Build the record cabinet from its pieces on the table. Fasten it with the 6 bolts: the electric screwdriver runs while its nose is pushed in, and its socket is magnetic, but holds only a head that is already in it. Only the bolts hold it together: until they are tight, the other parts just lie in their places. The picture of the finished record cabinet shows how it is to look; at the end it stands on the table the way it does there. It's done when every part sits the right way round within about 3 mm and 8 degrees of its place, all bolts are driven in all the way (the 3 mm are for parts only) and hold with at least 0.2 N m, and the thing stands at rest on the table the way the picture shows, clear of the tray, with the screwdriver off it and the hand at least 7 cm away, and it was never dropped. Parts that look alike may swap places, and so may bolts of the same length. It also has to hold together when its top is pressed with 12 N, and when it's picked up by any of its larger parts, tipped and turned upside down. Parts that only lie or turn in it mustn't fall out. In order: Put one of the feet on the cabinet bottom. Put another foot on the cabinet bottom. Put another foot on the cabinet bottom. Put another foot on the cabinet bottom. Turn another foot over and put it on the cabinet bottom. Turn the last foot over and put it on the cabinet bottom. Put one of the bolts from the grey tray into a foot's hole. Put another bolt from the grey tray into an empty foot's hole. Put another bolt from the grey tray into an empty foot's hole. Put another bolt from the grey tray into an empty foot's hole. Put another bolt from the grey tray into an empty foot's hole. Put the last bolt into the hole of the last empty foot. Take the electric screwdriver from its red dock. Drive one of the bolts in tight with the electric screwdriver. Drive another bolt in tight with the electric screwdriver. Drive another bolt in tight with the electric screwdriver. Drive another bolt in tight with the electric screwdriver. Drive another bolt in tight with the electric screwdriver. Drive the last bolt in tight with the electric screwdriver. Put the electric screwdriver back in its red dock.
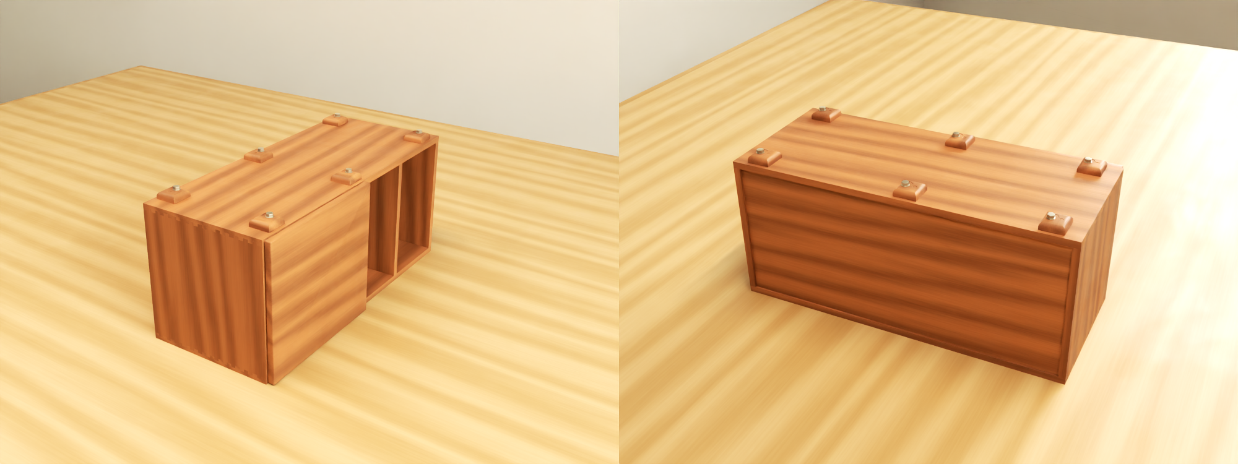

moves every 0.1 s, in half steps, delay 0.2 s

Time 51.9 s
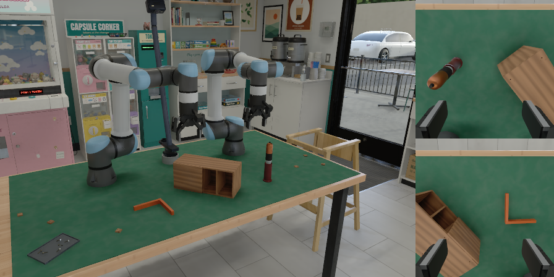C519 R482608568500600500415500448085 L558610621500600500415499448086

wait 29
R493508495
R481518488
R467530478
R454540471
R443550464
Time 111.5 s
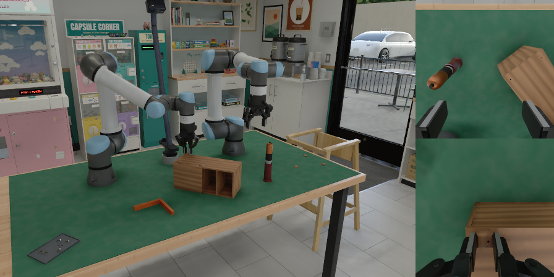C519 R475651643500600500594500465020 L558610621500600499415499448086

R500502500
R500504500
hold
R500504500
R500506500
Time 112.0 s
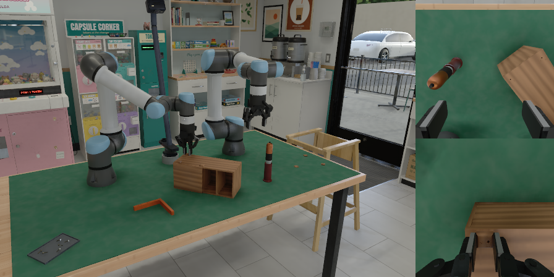C519 R475651643500600500594500465020 L558610621500600499415499448086

R500508500
R500500500
hold
hold
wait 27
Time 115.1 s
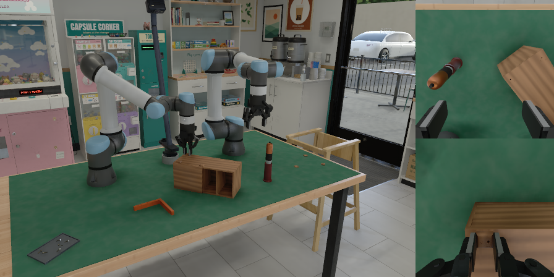C519 R475651643500600500594500465020 L558610621500600500415499448086

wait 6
R500500500500500500515
R500500500500500500512 L503504510
L506510522
R500490500 L510520538
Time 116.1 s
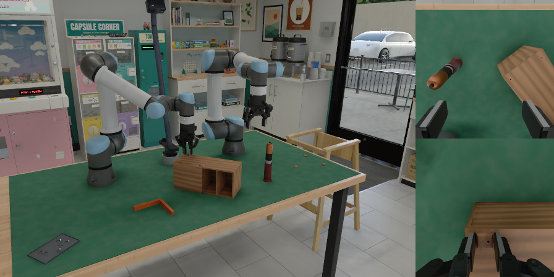C519 R475651643500600500594500465035 L558611621500600500415499448086

R500476500 L513530552
R498460497500506500500 L521538566
R494452490500514500500 L531544575
R487448473500522500500 L538550579
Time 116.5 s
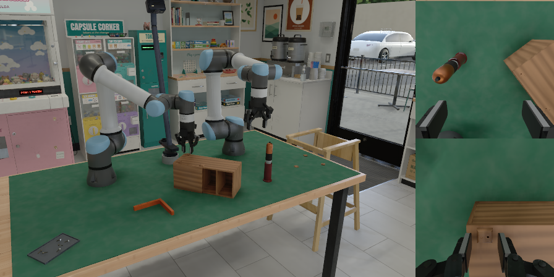C519 R475648643500600500593500464032 L561616630499600499415499448086

R480450456500530500500 L542550578500500500460
R474454446500536500500 L547550575502500499460
R472460442499536503508 L551548570501500497461
R470464439499536503500 L556550567
